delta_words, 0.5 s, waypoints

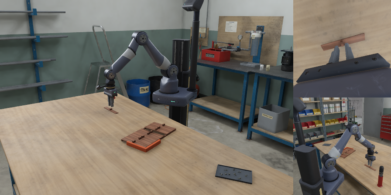R -255 615 1788, 0 100 0, -63 0 77, 21. Base. Camera 660, 0 30 95, 100 0 0

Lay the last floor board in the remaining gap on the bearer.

R left 2 down 26 tipaway 0 open 1 B500500500
